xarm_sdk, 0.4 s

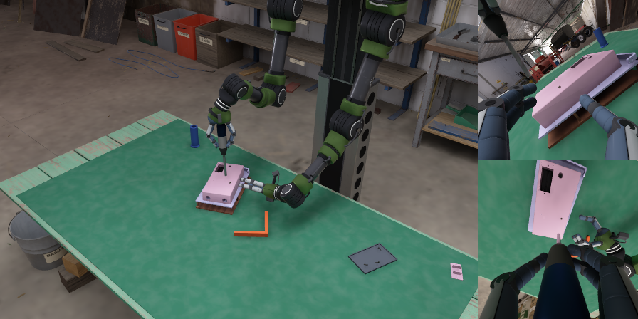R 543 -152 284, 8 17 -98, -73 68 5, 26, tips 0 -22 145, 12 21 146, -12 21 146. L 494 -70 98, 27 -96 -3, -72 -18 -67, 65, tips 0 41 145, 12 -41 147, -12 -40 146. Base. Camera 1633 961 1231, -61 -57 -55, -68 73 -1
right.set_servo_cartesian([542.7, -152.1, 284.2, 176.8, 10.2, -133.5])
right.set_gripper_position(174)
right.move_thumb(0.0, -21.7, 144.8)
right.move_index(11.5, 21.3, 145.8)
right.move_middle(-11.5, 21.1, 145.8)
left.set_servo_cartesian([493.5, -69.8, 98.2, -92.5, -47.8, -162.6])
left.set_gripper_position(437)
left.move_thumb(0.0, 41.4, 145.0)
left.move_index(11.5, -40.7, 146.5)
left.move_middle(-11.5, -40.5, 146.2)
base.move(0.0, 0.0, 0.0)

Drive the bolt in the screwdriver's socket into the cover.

right.set_servo_cartesian([528.1, -131.3, 261.4, 179.7, 0.4, -120.1])
right.set_gripper_position(76)
right.move_thumb(0.0, -2.7, 137.9)
right.move_index(11.5, 4.8, 139.9)
right.move_middle(-11.5, 3.8, 139.1)
left.set_servo_cartesian([493.5, -69.9, 98.2, -92.6, -47.8, -162.5])
left.set_gripper_position(439)
left.move_thumb(0.0, 41.6, 145.0)
left.move_index(11.5, -40.5, 146.4)
left.move_middle(-11.5, -40.2, 146.1)
base.move(0.0, 0.1, 0.0)
